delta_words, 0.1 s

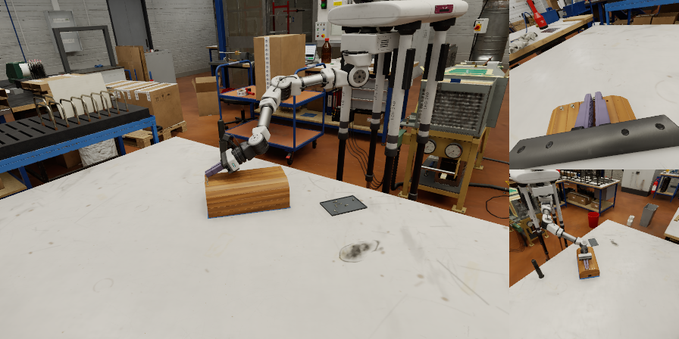R -206 529 1115, -89 44 -14, -15 0 99, 6. Base. Camera 661, -2 42 90, 100 5 0

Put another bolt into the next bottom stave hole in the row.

R down 2 tipaway 0 close 6
